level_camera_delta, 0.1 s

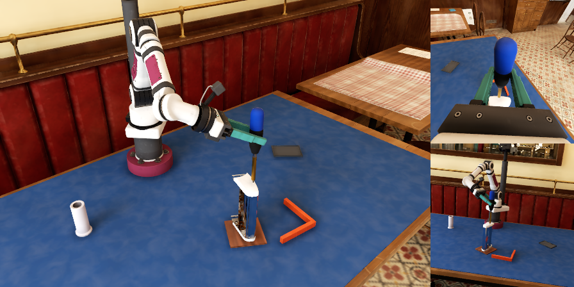R 107 473 804, 88 43 20, 22 0 -97, 34. Camera 804, 0 52 85, 100 0 0

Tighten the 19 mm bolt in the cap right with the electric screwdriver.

R501497500500500500466
